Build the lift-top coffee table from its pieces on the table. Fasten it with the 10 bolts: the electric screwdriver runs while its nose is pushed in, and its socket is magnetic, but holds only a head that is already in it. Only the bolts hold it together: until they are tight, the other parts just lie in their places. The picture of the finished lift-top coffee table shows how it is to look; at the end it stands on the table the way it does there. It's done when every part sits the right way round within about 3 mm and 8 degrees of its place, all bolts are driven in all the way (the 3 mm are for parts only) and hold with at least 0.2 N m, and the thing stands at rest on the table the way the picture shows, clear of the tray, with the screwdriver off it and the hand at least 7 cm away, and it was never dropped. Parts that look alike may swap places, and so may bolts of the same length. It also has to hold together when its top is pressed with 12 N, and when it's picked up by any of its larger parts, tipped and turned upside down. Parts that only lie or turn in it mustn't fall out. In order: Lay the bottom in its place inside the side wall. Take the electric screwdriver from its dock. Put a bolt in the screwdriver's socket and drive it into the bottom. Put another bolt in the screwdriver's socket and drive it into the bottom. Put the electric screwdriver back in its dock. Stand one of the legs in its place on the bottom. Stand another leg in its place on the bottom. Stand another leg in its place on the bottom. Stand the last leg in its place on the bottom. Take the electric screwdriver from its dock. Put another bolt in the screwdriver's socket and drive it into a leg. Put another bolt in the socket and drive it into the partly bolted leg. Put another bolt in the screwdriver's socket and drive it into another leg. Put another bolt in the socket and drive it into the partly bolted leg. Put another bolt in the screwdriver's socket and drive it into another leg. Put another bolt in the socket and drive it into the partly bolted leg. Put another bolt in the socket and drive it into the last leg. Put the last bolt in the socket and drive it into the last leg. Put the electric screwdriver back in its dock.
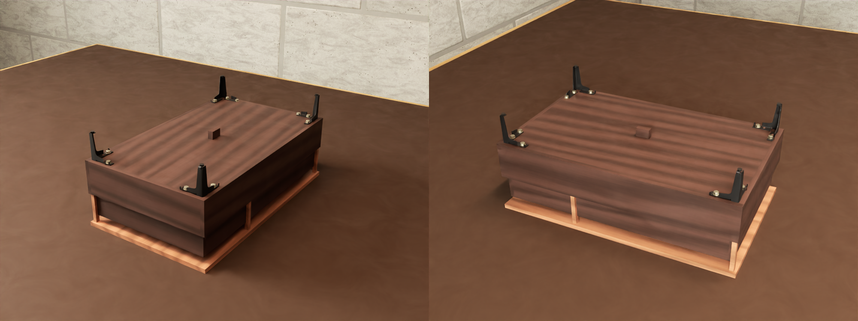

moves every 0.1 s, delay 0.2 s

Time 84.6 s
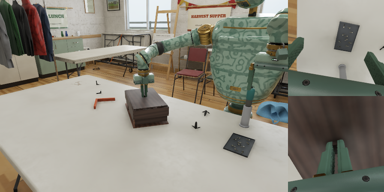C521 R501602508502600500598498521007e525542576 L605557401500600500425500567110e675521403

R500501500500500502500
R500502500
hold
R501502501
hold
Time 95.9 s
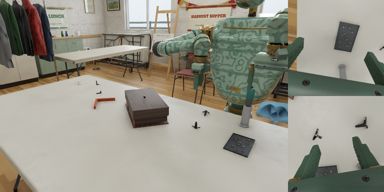C521 R571581486498600500555501584058e526538539 L605558401500600500425500566110e675521403

R549490487500485499500
R549489487500485499500
R549487486500485499500e533493459
R548488485500485499500
R547489485499486500500
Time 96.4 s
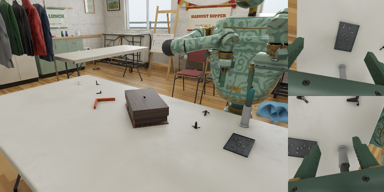C521 R600574477498600500526501597058e538532513 L605558401500600500425500567110e675521403

R546491485499486500500e540497470
R541495488500487499500
R533500491500489499500
R521504494499493499500
R510506497499497499500
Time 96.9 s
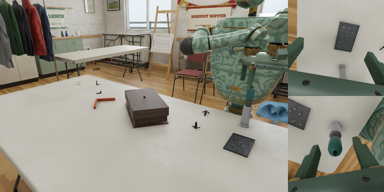C521 R623570469498600500501500600058e559529494 L605557401500600500425500567110e675521403

R503504499
R500502500
hold
hold
hold
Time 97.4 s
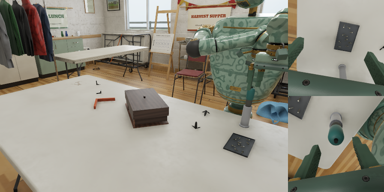C521 R631572467499600499493501600058e564532492 L605557401500600500425500567110e675521403

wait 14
R500503501
R500508501
R500515501e501517503
R500523502
R500529502
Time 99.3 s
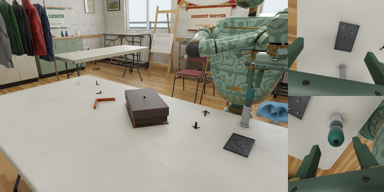C521 R631573467499600499493501600058e564533492 L605557401500600500425500567110e675521403

R500531501
R500528500e503528508
R501523500
R501516500
R500509500
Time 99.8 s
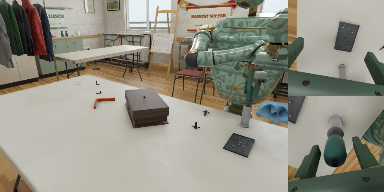C521 R631587467499600499493500600058e565548496 L605557401500600500425500567110e675521403

R500504501
hold
hold
R500499500500500500460
R500499500500500500460
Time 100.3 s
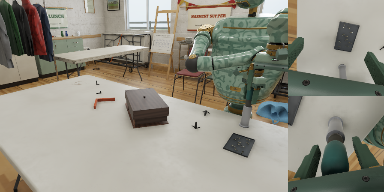C521 R631593467499600499493501600058e566552497 L605557401500600500425500567110e675521403

R500500500500500500460
R500500501500500500490
R500500501500500500490
R500500501500500500490
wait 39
R501498501 L501501502500501500500
R501496501 L501504503500503500460
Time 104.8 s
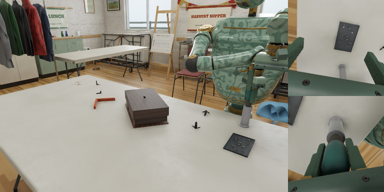C521 R631593467499600499493501600034e566552497 L605558401500600500425500567110e675521403

R500488501 L502509506500507500460
R500479500 L503515510500512500460
R500469500e498475492 L503521513500516500460
R501461501 L503526515500519500460
R502457502 L504528517500522500480
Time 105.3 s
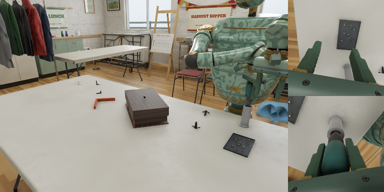C521 R631587467499600499493501600034e565547496 L606563404500600500435500576037e676524403

R502456501e499461491 L506528518500522500500
R497460500499501500500 L506527518500522500500
R490466500499502499500 L505527518500522500500
R479475500498504497500 L504528518500522500500e504528508
R467484499496506496500 L504528518500522500500
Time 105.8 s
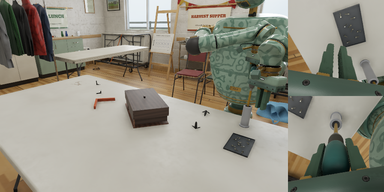C521 R630565467499600498494502600034e563528492 L609578413500600500471500596010e679537405

R458491498495507495500e462511526 L504529517500522500500
R454494498494508494500 L504529516500521500500
R454496498494508494500 L505529516500521500500
R455497499495508494500 L505528516500522500500
R455496499495509494500e472519536 L505529517500522500500e504527514
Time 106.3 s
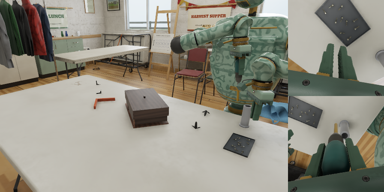C521 R609558467508599488507511599034e547528503 L611594422500600500513500599010e681552409

R454494499495509494500 L504529518500522500500
R454494499495508493500 L505528517500521500500
R454494498495508493500 L507528515500520500500
R455495498495508493500 L506526513500516500500
R455495498495508493500e492517531 L504523508500512500500e505517514
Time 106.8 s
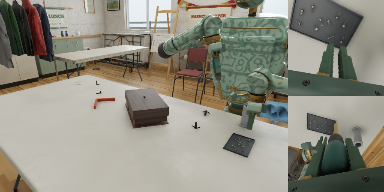C521 R584556467518596477524519595034e532538524 L614611431500600500552500586010e684565417

R454495499496508493500 L502520504500508500500
R455493499496508492500 L501516502
R455492499496508492500 L501511502500501501500
R455492500496508492500e497507518 L501508501
R457492500496508492500
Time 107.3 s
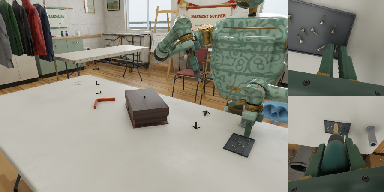C521 R561553466527590466539522589034e527545541 L616621434500600500565500576010e687573423

R459494500497507493500 L500501500
R468495500497505494500
R481496500498504496500
R491497500
hold
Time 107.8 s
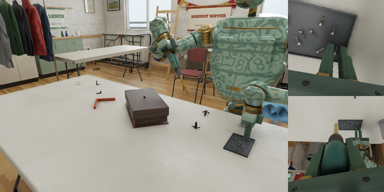C521 R538550467535583456554521582034e526547549 L616624434500600500565500576010e687574424

hold
hold
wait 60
L501500501
L501503501
L500507501
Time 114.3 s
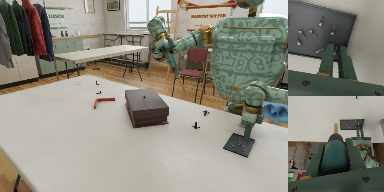C521 R536550466535583456555520581034e526547549 L616624434500600500565500576010e687574424

L500508501
L501506501
L501503501
L500501500
hold
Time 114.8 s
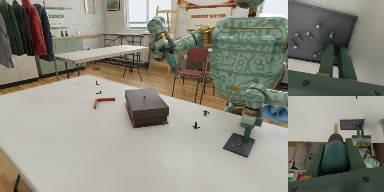C521 R536550466535583456555520581034e526547549 L616627434500600500565500576010e688576425

L500501500500500500490
hold
hold
hold
hold
hold
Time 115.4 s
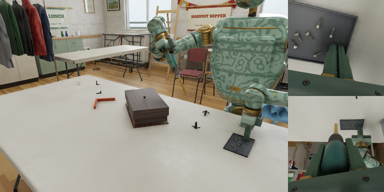C521 R537550467535583456555520581034e526547549 L616627434500600500565500576001e688576425

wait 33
L500498500
L499493500500499500500
L496487500501496500500
L493483501502491501500
L487484503504483502500
L482485505506477503500
L479487506507473503500e487500501
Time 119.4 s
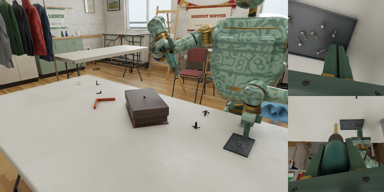C521 R536549466535583456555520581034e526547549 L614622434499600502560499580001e686574424

L477488505508472503500
L477487505508472503500
L477486505509471502500
L478486505510472501500
R500498501499500499500 L480487506510472501500
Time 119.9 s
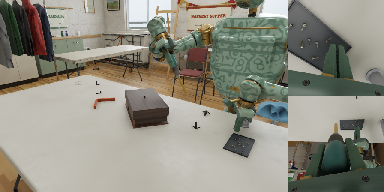C521 R536550466535583456555520581034e526547549 L603615437491599513515489598001e679573423

L480486506510472500500e489499502
R501499501500500500500 L479485505511473499500
L478485504512473498500
R500499500 L478486504512473498500
L478486504512473498500
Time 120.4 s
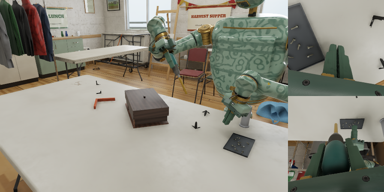C521 R536549467535582455555520581034e526547549 L591607440482595524463470588001e671571423

L478486504513473497500
L479486505514474496500e487498504
L478485505514475496500
L478486505515475495500
L479486504515475494500
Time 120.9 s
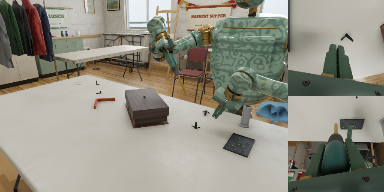C521 R536549466535582455555520581034e526547549 L578600443473589536424457549001e664568424

L479486505516475494500
L479485505516476494500
L479485505516477493500
L479485505517477492500
L478486505518478491500
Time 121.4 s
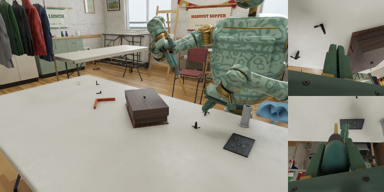C521 R536549466535582455555520581034e526547549 L566592446464581546408462495001e656565425

L478486504518479491500
L479485503517480492500
L482486502515482492500e488496506
L488490502511487494500
L493494502506493497500
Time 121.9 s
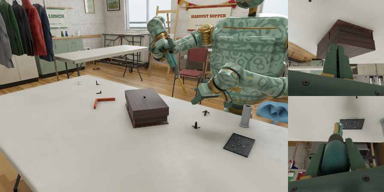C521 R536549466535582455555520581034e526547549 L554585448457571555415488449001e648560427

L497497501502497499500
hold
L501499500
L501499500
hold
